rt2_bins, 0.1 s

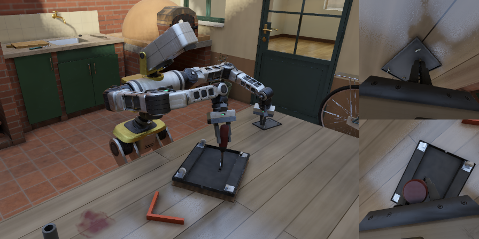R 462 32 164, 39 -20 -90, -46 -89 0, 35. L 327 572 17, -12 26 -96, -92 -40 1, 4. Base. Camera 1088 -811 748, -66 62 -43, 68 73 1

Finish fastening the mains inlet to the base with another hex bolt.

0 127 128 128 128 128 128 197 128 126 128 117 124 129 239 128 128 128
